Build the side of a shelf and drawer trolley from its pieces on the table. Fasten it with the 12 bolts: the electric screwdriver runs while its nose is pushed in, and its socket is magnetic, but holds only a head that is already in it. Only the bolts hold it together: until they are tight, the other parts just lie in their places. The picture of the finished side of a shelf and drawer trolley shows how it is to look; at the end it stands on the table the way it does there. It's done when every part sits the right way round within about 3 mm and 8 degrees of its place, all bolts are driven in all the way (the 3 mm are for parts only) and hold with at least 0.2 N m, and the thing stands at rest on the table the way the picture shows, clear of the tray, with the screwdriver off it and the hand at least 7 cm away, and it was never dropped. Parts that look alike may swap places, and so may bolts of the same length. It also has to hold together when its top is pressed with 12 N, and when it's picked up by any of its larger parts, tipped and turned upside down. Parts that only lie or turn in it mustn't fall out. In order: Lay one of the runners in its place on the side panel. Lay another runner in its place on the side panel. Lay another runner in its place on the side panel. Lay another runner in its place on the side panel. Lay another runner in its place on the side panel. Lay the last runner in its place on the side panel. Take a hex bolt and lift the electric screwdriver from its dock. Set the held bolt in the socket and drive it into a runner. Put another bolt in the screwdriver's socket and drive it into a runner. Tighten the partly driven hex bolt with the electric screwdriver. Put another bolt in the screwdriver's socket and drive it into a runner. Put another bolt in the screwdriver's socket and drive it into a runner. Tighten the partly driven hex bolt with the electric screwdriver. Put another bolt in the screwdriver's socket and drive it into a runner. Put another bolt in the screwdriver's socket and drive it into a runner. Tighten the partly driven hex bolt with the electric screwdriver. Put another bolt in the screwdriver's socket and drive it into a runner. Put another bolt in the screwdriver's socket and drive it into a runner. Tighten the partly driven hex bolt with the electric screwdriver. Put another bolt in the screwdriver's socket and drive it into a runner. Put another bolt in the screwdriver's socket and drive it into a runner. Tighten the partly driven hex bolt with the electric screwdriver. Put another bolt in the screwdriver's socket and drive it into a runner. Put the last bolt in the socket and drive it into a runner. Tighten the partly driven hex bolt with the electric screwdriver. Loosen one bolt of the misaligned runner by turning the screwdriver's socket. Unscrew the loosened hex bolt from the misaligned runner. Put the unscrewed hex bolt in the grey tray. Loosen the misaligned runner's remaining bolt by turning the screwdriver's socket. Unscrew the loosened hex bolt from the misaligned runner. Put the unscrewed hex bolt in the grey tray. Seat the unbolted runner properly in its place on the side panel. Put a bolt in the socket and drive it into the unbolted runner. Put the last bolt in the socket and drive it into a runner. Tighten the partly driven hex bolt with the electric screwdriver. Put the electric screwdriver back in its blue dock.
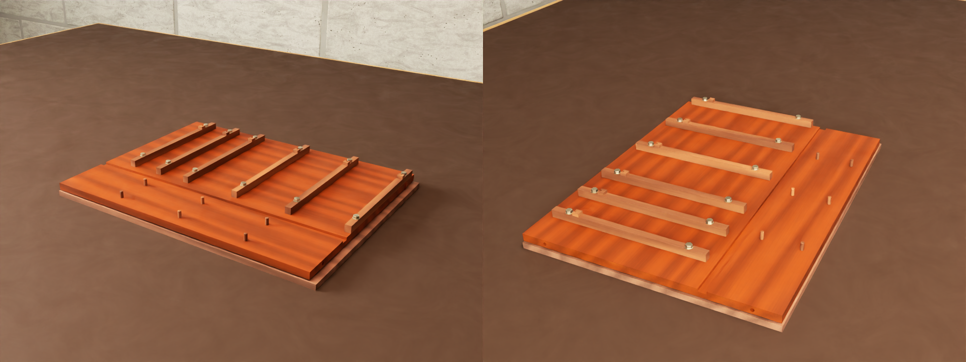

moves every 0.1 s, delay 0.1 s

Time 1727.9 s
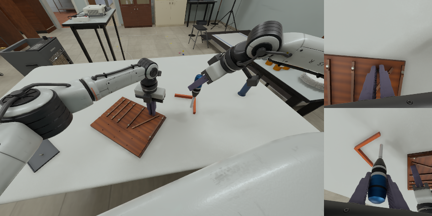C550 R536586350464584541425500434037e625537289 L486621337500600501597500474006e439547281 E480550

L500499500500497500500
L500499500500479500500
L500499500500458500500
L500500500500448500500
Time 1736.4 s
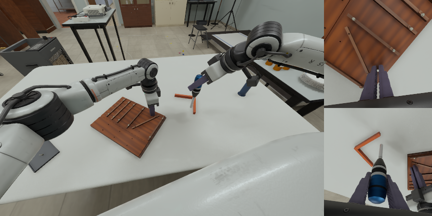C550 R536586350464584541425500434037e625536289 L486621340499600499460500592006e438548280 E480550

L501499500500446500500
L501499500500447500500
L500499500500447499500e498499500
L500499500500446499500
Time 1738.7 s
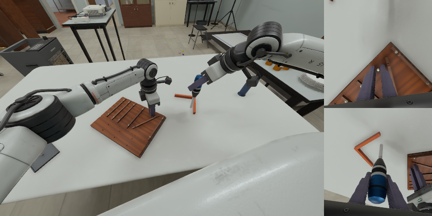C550 R536586350464584541425500434037e625536289 L484621337501600501541500409014e438551280 E480550

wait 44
L500499500
L501497500
L501497499e500495501
hold
L499500500
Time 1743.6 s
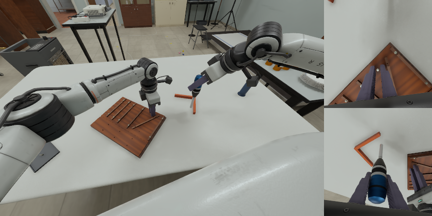C550 R536586350464584541425500434037e625537289 L485621337501600501541501409014e438550280 E480550

hold
hold
L500500500500504500500
L500500500500524500500
L501500500500544500500
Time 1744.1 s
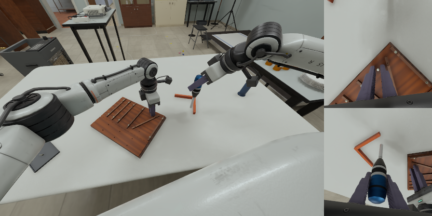C550 R536586350464584541425500434037e625537289 L484621337501600501539500408014e438549280 E480550

L500500500500552500500
L500500499500554500500e500497501
L500500500500554500500
L500499500500554500500
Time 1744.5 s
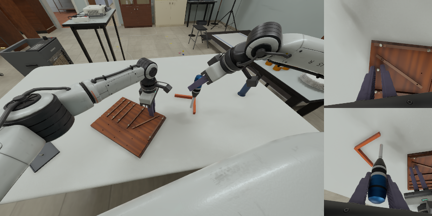C550 R536586350464584541425500434037e625537289 L484621338501600500466500406014e438549280 E480550

L500499500500554500500
L500499500500554500500e500497501
L500500500500553500500
L500499500500553500500
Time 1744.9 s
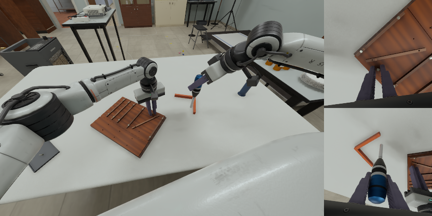C550 R536585350464584541425500434037e625536289 L484620339501600499408501461014e438547280 E480550

L500499499500554500500e501497500
L500500499500554500500
L500500500500554500500
L500500500500554500500
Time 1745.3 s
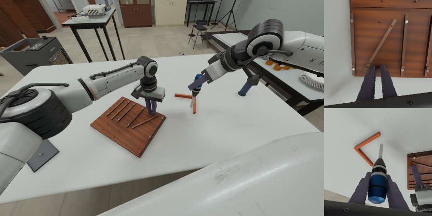C550 R536585350464584541425500434037e625536289 L485620340500600499409501542014e438547281 E480550

L500500500500554500500e501497500
L500500500501554500500
L500500500501554500500
L499501500500554500500
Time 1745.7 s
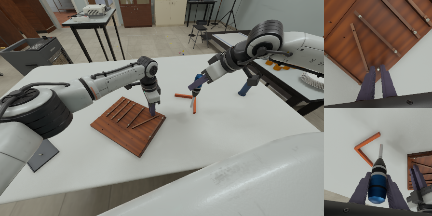C550 R536585350464584541425500434037e625536289 L486620340499600499470501595014e438547281 E480550

L500500500500553500500e501498500
L500500500500553500500
L500500500500554500500
L500501500500554500500
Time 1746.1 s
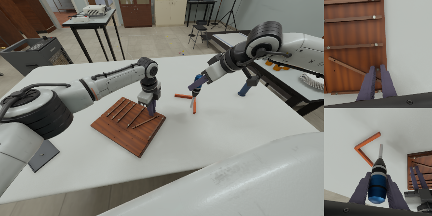C550 R536586350464584541425500434037e625536289 L487620339499600500549501587014e439547281 E480550

L500500500500554500500e499497500
L500500500500554500500
L500499500500554500500
L500499500500550500500
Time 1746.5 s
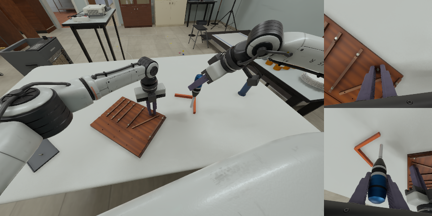C550 R536585350464584541425500434037e625536289 L486620338499600500598501522014e439546281 E480550

L499500500500531500500
hold
hold
L500500500500500499486
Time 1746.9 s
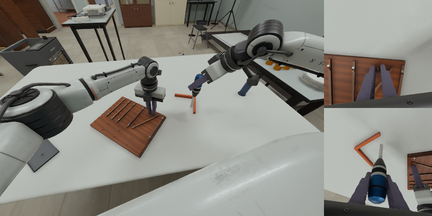C550 R536585350464584541425500434037e625536289 L486620337499600501597501474014e439547281 E480550

hold
hold
hold
hold
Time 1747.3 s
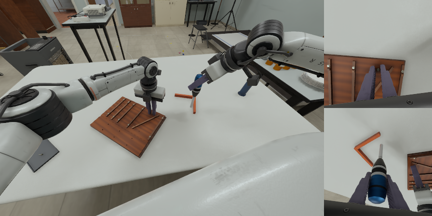C550 R536585350464584541425500434037e625536289 L486620337500600501597500474013e438547281 E480550

hold
L500499500500496500500
L500499500500477500500e500496500
L500499500500456500500
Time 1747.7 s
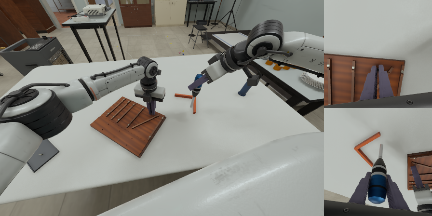C550 R536585350464584541425500434037e625536289 L486620337500600501597500476006e438547280 E480550

L500499499500448501500
L501499499500447501500
L501499499500446500500e500498500
L500499499500446500500
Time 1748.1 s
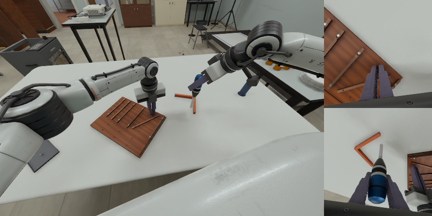C550 R536586350464584541425500434037e625536289 L487620338499600500588501548006e439547280 E480550

L500500499500446500500
L500500499500446500500
L500500499500446500500e500499500
L500500499500446500500
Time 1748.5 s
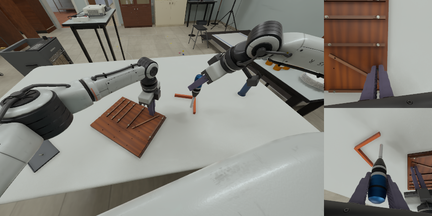C550 R536586350464584541425500434037e625536289 L487620339499600500524500597006e438548280 E480550

L500500499500446500500
L500500499499446499500e500500500
L500500499499446499500
L501500499500447500500
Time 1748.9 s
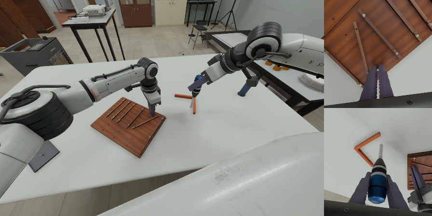C550 R536586350464584541425500434037e625537289 L486621340499600499444500583006e438548280 E480550

L501500499500447500500
L500500500499446500500e500500501
Re500503501 L500500500499446499500
L500500500500446500500
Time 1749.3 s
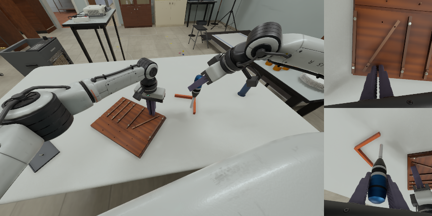C550 R536585350464584541425500434037e625536289 L485620340500600499401500515006e438547281 E480550

L500500500500446500500
L500500500500446500500
L501500500500446500500
L501500500501446500500
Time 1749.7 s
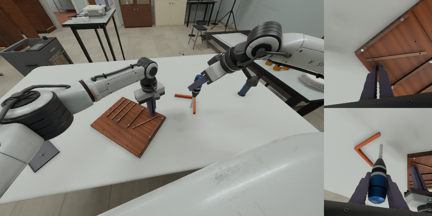C550 R536586350464584541425500434037e625537289 L484620339501600499422500437006e438548280 E480550

L501500500501446499500e498500500
L501500500500446499500
L501500500500446499500
L501500500500450500514
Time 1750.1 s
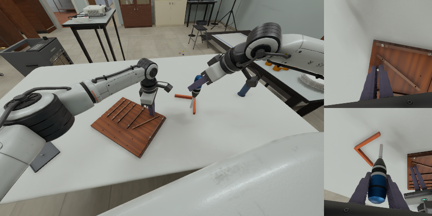C550 R536587350464584541425500434037e625537289 L484621338501600500494500400006e439550280 E480550

L500500500500470500508e499499501
Re500503500 L500500500501490500500
L499499501
hold
